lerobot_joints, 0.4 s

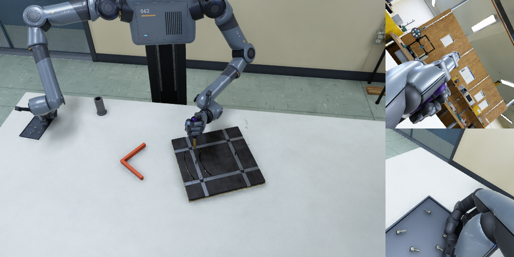R joints 26 90 -69 99 86 -83 -153, 298 -569 2, 3 -24 -97, -100 8 -5, 0, tips 17 39 107, 24 50 109, 6 44 68, -13 42 61. L joints 0 36 -41 107 42 26 74, 526 55 183, 26 -94 23, -94 -30 -18, 0, tips 70 -93 79, 25 -47 84, 6 -37 74, -13 -39 73. Torso joints 656. Base. Camera 1411 43 1087, -69 5 -73, 7 100 0
{"right_j1.pos": 26.1, "right_j2.pos": 90.0, "right_j3.pos": -68.6, "right_j4.pos": 99.4, "right_j5.pos": 86.1, "right_j6.pos": -82.9, "right_j7.pos": -153.2, "right_grip.pos": 0, "right_thumb_x.pos": 16.9, "right_thumb_y.pos": 38.9, "right_thumb_z.pos": 107.1, "right_index_x.pos": 24.2, "right_index_y.pos": 50.1, "right_index_z.pos": 109.0, "right_middle_x.pos": 5.6, "right_middle_y.pos": 43.6, "right_middle_z.pos": 68.1, "right_ring_x.pos": -13.4, "right_ring_y.pos": 41.6, "right_ring_z.pos": 60.5, "left_j1.pos": 0.1, "left_j2.pos": 36.1, "left_j3.pos": -41.3, "left_j4.pos": 106.6, "left_j5.pos": 41.5, "left_j6.pos": 26.1, "left_j7.pos": 74.0, "left_grip.pos": 0, "left_thumb_x.pos": 70.3, "left_thumb_y.pos": -93.3, "left_thumb_z.pos": 79.1, "left_index_x.pos": 24.6, "left_index_y.pos": -47.2, "left_index_z.pos": 84.0, "left_middle_x.pos": 5.6, "left_middle_y.pos": -37.2, "left_middle_z.pos": 73.9, "left_ring_x.pos": -12.8, "left_ring_y.pos": -38.7, "left_ring_z.pos": 73.3, "t1.pos": 656.4, "forward.pos": 0.0, "left.pos": 0.0, "turn_left.pos": 0.0}

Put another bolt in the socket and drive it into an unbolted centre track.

{"right_j1.pos": 26.5, "right_j2.pos": 91.5, "right_j3.pos": -68.0, "right_j4.pos": 101.0, "right_j5.pos": 87.1, "right_j6.pos": -84.0, "right_j7.pos": -152.0, "right_grip.pos": 0, "right_thumb_x.pos": 17.9, "right_thumb_y.pos": 41.3, "right_thumb_z.pos": 105.5, "right_index_x.pos": 24.3, "right_index_y.pos": 47.2, "right_index_z.pos": 106.6, "right_middle_x.pos": 5.6, "right_middle_y.pos": 43.6, "right_middle_z.pos": 68.0, "right_ring_x.pos": -13.2, "right_ring_y.pos": 41.7, "right_ring_z.pos": 60.5, "left_j1.pos": -0.2, "left_j2.pos": 36.0, "left_j3.pos": -41.3, "left_j4.pos": 106.3, "left_j5.pos": 42.0, "left_j6.pos": 26.0, "left_j7.pos": 74.3, "left_grip.pos": 0, "left_thumb_x.pos": 67.2, "left_thumb_y.pos": -95.3, "left_thumb_z.pos": 79.3, "left_index_x.pos": 24.7, "left_index_y.pos": -46.0, "left_index_z.pos": 81.5, "left_middle_x.pos": 5.6, "left_middle_y.pos": -38.2, "left_middle_z.pos": 69.8, "left_ring_x.pos": -12.9, "left_ring_y.pos": -39.1, "left_ring_z.pos": 69.1, "t1.pos": 656.1, "forward.pos": 0.0, "left.pos": 0.0, "turn_left.pos": 0.0}
